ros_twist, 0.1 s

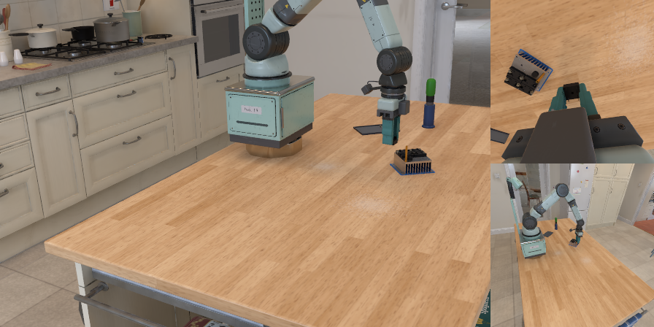R 451 -114 130, -1 0 -100, -9 -100 0, 28. Camera 955 -1664 642, -51 79 -34, 85 53 -4

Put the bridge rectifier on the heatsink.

twist: {linear: {x: 0.059, y: 0.110, z: 0.027}, angular: {x: -0.01, y: -0.01, z: -0.67}}
gripper: {position: 0.000}
